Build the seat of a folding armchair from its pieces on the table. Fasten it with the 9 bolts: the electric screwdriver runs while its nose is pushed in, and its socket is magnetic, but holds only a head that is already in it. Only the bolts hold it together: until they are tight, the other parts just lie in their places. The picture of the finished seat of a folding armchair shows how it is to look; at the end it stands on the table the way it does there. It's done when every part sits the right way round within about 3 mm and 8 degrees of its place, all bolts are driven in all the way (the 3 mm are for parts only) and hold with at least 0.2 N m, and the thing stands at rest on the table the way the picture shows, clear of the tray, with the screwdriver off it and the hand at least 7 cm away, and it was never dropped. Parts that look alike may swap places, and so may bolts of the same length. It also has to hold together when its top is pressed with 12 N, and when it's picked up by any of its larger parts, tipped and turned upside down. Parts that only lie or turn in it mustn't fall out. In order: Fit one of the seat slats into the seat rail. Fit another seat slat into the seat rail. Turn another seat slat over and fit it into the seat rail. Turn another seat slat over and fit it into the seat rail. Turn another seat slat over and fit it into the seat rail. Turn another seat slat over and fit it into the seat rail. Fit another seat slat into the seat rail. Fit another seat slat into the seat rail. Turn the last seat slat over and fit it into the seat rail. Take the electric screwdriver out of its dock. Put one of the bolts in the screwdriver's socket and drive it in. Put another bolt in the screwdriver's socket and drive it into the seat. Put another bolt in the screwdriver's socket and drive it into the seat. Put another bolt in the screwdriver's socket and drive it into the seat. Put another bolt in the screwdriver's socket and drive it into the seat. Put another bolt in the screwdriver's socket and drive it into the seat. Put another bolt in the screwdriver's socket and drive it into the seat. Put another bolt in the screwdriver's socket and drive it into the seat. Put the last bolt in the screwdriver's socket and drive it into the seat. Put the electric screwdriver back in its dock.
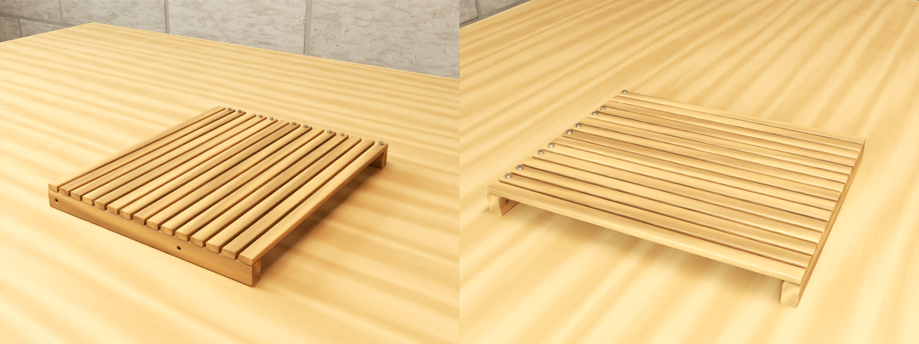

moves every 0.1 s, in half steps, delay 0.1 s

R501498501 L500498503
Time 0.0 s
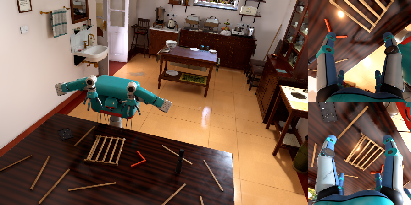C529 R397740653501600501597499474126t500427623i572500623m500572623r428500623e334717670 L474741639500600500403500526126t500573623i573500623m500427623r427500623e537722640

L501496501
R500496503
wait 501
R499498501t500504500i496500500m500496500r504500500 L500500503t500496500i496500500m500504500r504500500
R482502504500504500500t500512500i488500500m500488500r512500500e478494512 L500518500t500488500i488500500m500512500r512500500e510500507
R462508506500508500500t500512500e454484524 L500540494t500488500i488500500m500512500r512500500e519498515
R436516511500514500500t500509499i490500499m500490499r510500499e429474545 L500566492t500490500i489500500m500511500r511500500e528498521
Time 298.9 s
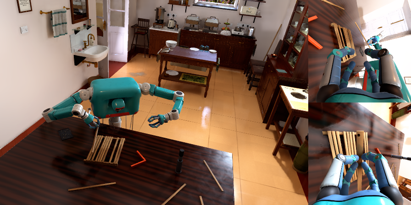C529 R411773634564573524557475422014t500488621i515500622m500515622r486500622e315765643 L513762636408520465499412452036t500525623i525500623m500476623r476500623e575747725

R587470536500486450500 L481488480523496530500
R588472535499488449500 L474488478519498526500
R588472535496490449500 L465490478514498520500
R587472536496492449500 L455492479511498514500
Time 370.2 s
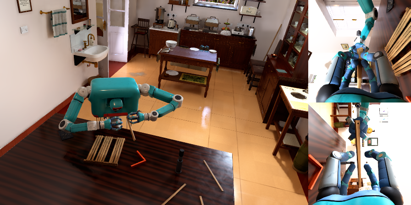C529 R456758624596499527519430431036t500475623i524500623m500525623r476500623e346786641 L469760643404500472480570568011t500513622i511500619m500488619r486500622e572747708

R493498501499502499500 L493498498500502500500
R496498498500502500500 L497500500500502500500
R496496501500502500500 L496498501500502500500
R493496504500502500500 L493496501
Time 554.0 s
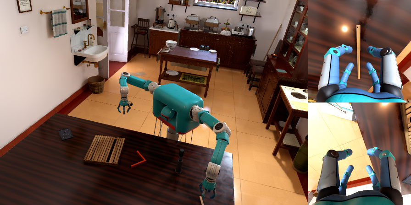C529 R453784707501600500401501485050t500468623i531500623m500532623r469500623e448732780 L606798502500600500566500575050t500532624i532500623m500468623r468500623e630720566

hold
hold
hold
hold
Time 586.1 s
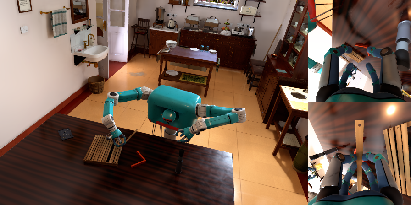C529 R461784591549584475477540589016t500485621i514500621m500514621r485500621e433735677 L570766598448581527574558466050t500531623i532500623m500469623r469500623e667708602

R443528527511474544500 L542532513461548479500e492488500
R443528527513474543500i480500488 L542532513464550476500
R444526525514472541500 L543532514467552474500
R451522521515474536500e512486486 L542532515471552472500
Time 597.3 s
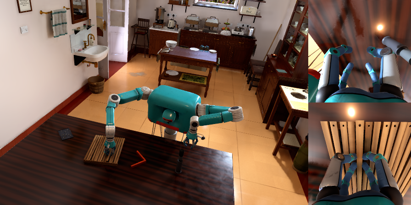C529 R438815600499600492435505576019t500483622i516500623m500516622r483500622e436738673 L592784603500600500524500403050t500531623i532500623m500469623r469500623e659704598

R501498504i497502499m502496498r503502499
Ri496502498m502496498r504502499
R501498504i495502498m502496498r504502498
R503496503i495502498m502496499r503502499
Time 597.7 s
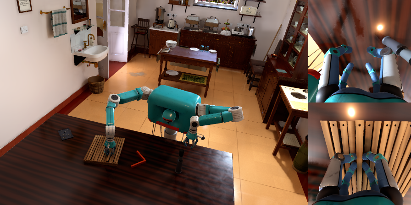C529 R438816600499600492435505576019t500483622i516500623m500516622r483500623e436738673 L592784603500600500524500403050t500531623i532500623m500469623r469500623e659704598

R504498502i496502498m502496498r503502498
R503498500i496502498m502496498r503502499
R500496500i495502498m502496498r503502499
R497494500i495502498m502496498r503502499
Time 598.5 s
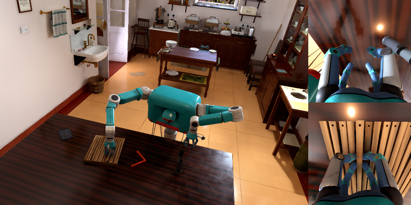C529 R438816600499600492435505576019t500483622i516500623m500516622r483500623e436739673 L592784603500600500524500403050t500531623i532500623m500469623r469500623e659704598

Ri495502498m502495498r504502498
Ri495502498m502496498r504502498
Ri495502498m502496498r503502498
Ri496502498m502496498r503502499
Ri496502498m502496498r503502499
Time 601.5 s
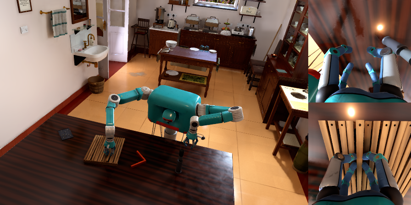C529 R438816600499600492435505576019t500483622i516500622m500516622r483500622e436739673 L592784603500600500524500403050t500531623i532500623m500469623r469500623e659704598

Ri495501498m502496498r504501499
Ri495501498m502496498r504501498
Ri495501498m502496498r504501498
Ri495501498m502496498r504501498
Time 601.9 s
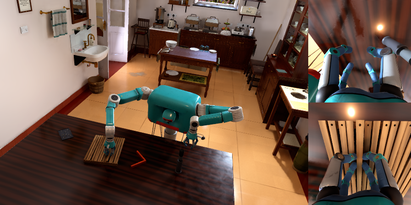C529 R438816600499600492435505576019t500483622i516500623m500516622r483500623e436739673 L592784603500600500524500403050t500531623i532500623m500469623r469500623e659704598

Ri495501498m502496498r504501498
Ri496501498m502496498r504501498
Ri496501498m502496498r504501498
Ri496501498m502496498r504501499
Ri495501498m502496498r504501499
Ri495501498m502496499r504501499
Ri495501498m502496498r504501498
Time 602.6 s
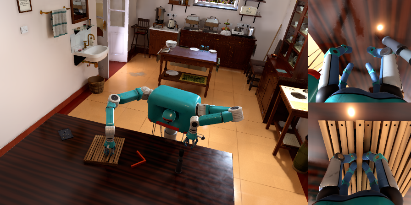C529 R438816600499600492435505576019t500483622i516500622m500516622r483500623e436739673 L592784603500600500524500403050t500531623i532500623m500469623r469500623e659704598

Ri496501498m502496498r504501498
R501498501i496501498m502496498r504501498
Ri496501499m502496499r504501499
Ri496501499m502497499r503501499
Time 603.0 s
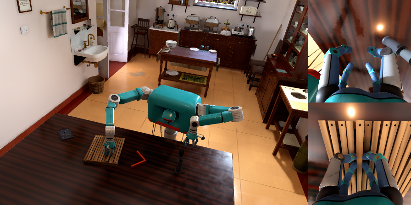C529 R438816600499600492435505576019t500483622i516500622m500516622r483500622e436739673 L592784603500600500524500403050t500531623i532500623m500469623r469500623e659704598

R501496501t500501499i498500499m501499499r501500499
Rt500499500i500500499m500500499r499500500
Rt500498500i502500500m500502500r498500500
Rt500499500i501500500m500501500r499500500
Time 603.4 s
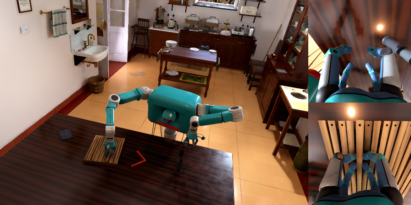C529 R438816600499600492435505576021t500482622i517500622m500517622r482500622e436739673 L592784603500600500524500403050t500531623i532500623m500469623r469500623e659704598

R501494501t500499500i501500500m500501500r498500500
R501492501t500497500i504500500m500503500r496500500
R501478501506500500500m500504500r496500500
R500462500513500499500m500503500
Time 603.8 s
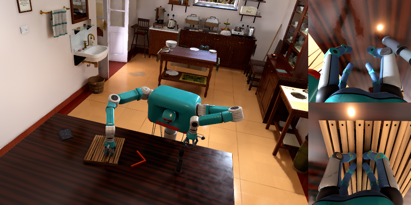C529 R438815600499600493435504576026t500480622i520500623m500519622r479500622e436739673 L592784603500600500524500403050t500531623i532500623m500469623r469500623e659704598

R500454497516500499500t500498500i502500500m500503500
R500456500516500499500t500498501i502500501m500502501r499500501
R500470500510500499500m500502501r499500501
R500486500
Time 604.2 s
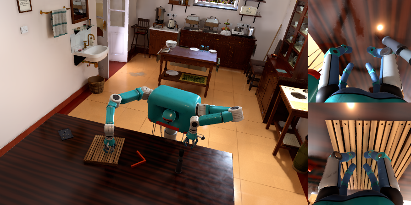C529 R438807600499600504435497576032t500477623i523500623m500522622r477500623e439736669 L592784603500600500524500403050t500531623i532500623m500469623r469500623e659704598

Ri501500500
hold
R501496501
hold
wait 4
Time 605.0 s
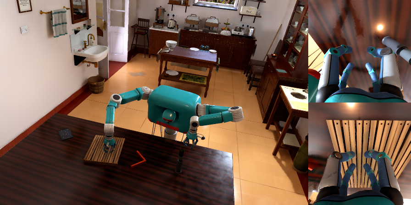C529 R438807600500600504435496576033t500477623i524500623m500523623r477500623e440736668 L592784603500600500524500403050t500531623i532500623m500469623r469500623e659704598

hold
hold
hold
hold
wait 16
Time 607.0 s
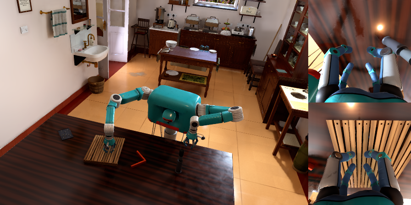C529 R438807600500600504435496576033t500477623i524500623m500523623r477500623e440736668 L592784603500600500524500403050t500531623i532500623m500469623r469500623e659704598

hold
hold
hold
hold
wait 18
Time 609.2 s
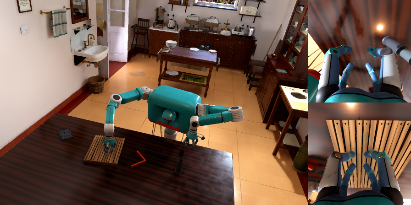C529 R438807600500600504435496576033t500477623i524500623m500523623r477500623e440736668 L592784603500600500524500403050t500531623i532500623m500469623r469500623e659704598

hold
hold
hold
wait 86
R501484501 L500486500
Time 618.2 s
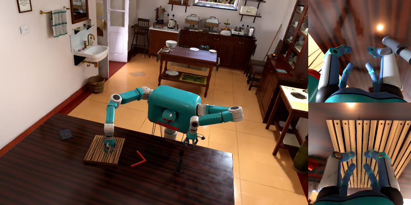C529 R438807600500600504435496576033t500477623i524500623m500523623r477500623e440736668 L592784603500600500524500403050t500531623i532500623m500469623r469500623e659704598

R500466503t500499500m500501500r499500500 L499470496
R508454517500496500500t500492500i508500500m500509500r492500500 L496448493
R521454540499488499500 L493430490
R532460560499478499500 L488422484
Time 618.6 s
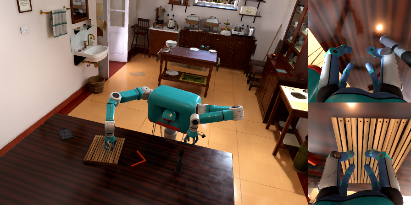C529 R439800602500600504433497574042t500472623i527500623m500527623r473500623e438732670 L591776602500600500524500403050t500531623i532500623m500469623r469500623e660703600

R537468575499472499500e464462564 L482424478t500501500i501500500m500499500r499500500
R542474582499470499500 L478438468t500509500i509500500m500490500r491500500e480478502
R546474583499470499500 L471452458t500513500i512500500m500487500r487500500
R547474582499468499500 L463468447t500510500
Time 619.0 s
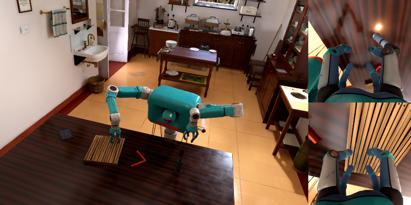C529 R446795616499600503421498561050t500469623i531500623m500532623r469500623e430724684 L587763597500600500524500403054t500534623i534500623m500466623r467500623e659699602

R546476581500468497500 L455484438i506500500m500494500r494500500
R543476580500470497500 L452494432
R544476582499470499500 L454496434
R544474582499470499500 L463494447
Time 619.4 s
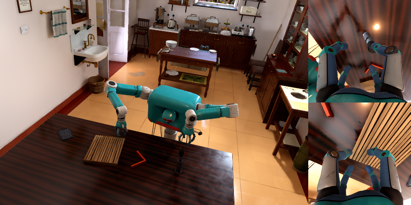C529 R457789636500600501408500539050t500469623i532500623m500532623r469500623e426720697 L577759581500600501524500403075t500544623i544500623m500456623r456500623e649697597

R543474578499470499500 L476492463
R535478563500476500500e499482540 L488494481
R524482546501484499500 L497496494e494494503
R513486526501490499500 L500496500
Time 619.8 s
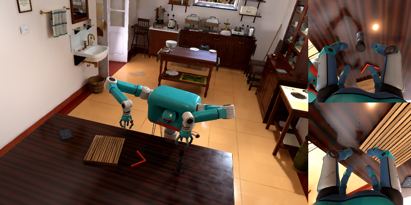C529 R465785651500600499402500520050t500469623i532500623m500532623r469500623e424716708 L572759574500600500524500403075t500544623i544500623m500456623r456500623e642698594

R504492510
hold
hold
hold
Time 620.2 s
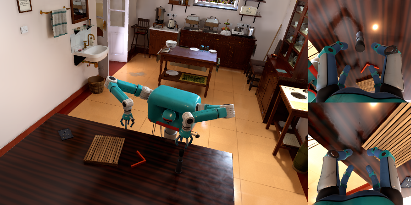C529 R466784653501600500401501516050t500469623i532500623m500532623r469500623e424715710 L572759574500600500524500403075t500544623i544500623m500456623r456500623e641697594

L501496501
hold
hold
R501496501
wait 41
L499512501
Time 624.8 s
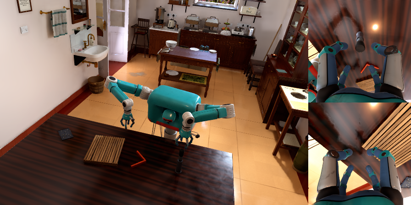C529 R466784653501600500401501517050t500469623i532500623m500532623r469500623e424715710 L572759574500600500524500403075t500544623i544500623m500456623r456500623e642697594

L497532500
L499552501
L497562503
L500568503
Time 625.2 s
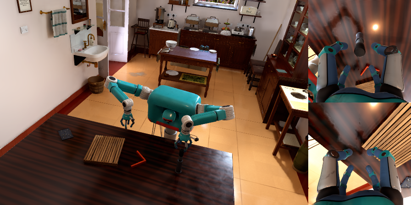C529 R466784653501600500401501517050t500469623i532500623m500532623r469500623e424715710 L572767574500600500524500403075t500544623i544500623m500456623r456500623e641700592

L501570501
L501570501
L501570501
L501558501e489518488
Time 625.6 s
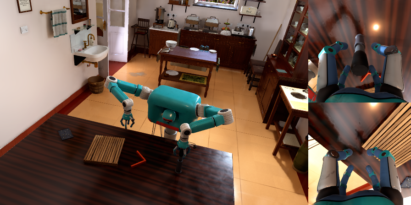C529 R466784653501600500401501517050t500469623i532500623m500532623r469500623e424715710 L571783574500600500524500403075t500544623i544500623m500456623r456500623e639706589

L501542501
L501522501
hold
hold
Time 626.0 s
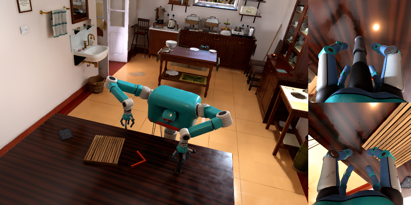C529 R466784653501600500401501517050t500469623i532500623m500532623r469500623e424715710 L572792574500600500524500403075t500544623i544500623m500456623r456500623e637709587

Lt500497500i497500500m500503500r503500500
Lt500495500i495500500m500505500r505500500
Lt500495500i495500500m500505500r505500500
Lt500495500i495500500m500505500r505500500
Lt500495500i495500500m500505500r505500500
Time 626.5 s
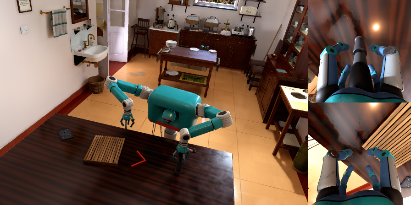C529 R466784653501600500401501517050t500469623i532500623m500532623r469500623e424715710 L572792574500600500524500403067t500540623i540500623m500460623r460500623e637709587

Lt500495500i495500500m500505500r505500500
Lt500494500i495500500m500505500r505500500
Lt500494500i495500500m500505500r505500500
Lt500494500i495500500m500505500r505500500
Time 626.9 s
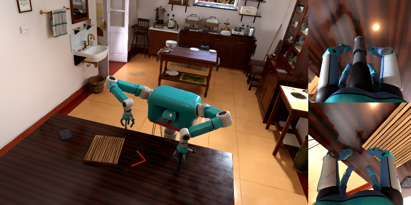C529 R466784653501600500401501517050t500469623i532500623m500532623r469500623e424715710 L572792574500600500524500403053t500532623i534500623m500466623r466500623e637709587

Lt500494500i495500500m500505500r505500500
Lt500494500i495500500m500505500r505500500
Lt500494500i495500500m500505500r505500500
Lt500494500i495500500m500505500r505500500
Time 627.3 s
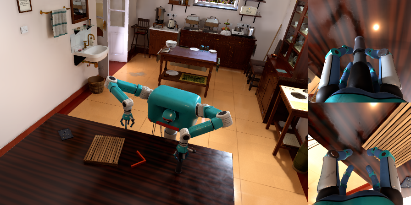C529 R466784653501600500401501517050t500469623i532500623m500532623r469500623e424715710 L572792574500600500524500403040t500525623i528500623m500472623r472500623e637709587

Lt500494500i495500500m500505500r505500500
Lt500494500i495500500m500505500r505500500
Lt500500499i495500500m500505500r505500500
Li495500500m500505500r505500500
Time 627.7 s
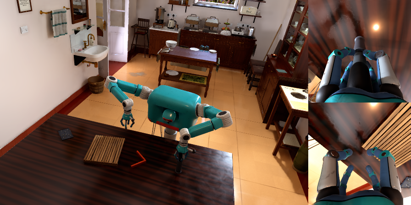C529 R466784653501600500401501517050t500469623i532500623m500532623r469500623e424715710 L572792574500600500524500403030t500520624i523500623m500476623r477500623e637709587

Li495500500m500505500r505500500
Li494500500m500503500r500500499
Lt500497499i496500498m500504498r505500498
Lt500495498i493500496m500507496r509500496
Lm500507497r509500497
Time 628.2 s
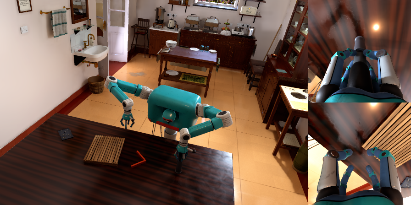C529 R466784653501600500401501517050t500469623i532500623m500532623r469500623e424715710 L572792574500600500524500403028t500521623i519500624m500480624r479500623e637709587

Lr508500497
Lm500506498
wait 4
L500500503i494500498
L500506503
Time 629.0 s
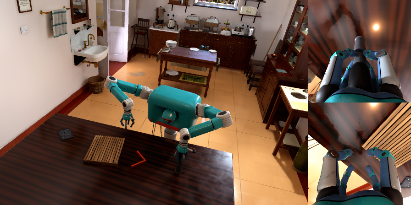C529 R466784653501600500401501517050t500469623i532500623m500532623r469500623e424715710 L572792574500600500524500403026t500520622i519500623m500481623r480500623e637709587

L501510501
L501514501
L501518501
L501518501
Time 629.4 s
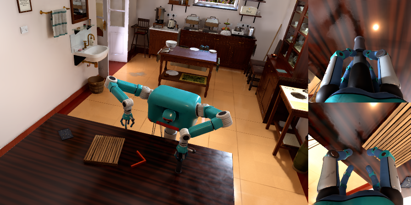C529 R466784653501600500401501517050t500469623i532500623m500532623r469500623e424715710 L572792574500600499524500403026t500520622i519500623m500481623r480500623e637710586

hold
L501518501
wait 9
Le516556485
hold
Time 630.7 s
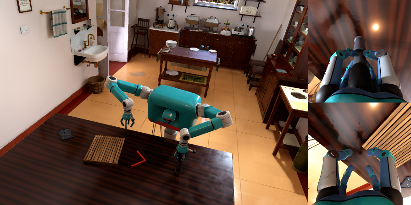C529 R466784653501600500401501517050t500469623i532500623m500532623r469500623e424715710 L571792574500600499524499403026t500520622i519500623m500481623r481500623e637710586

Lt500492497i487500494m500512495r513500495
L501520501t500484493i476500487m500522488r523500488
Lt500477486i467500477m500532478r532500478
Lr532500478
L501518501i468500478
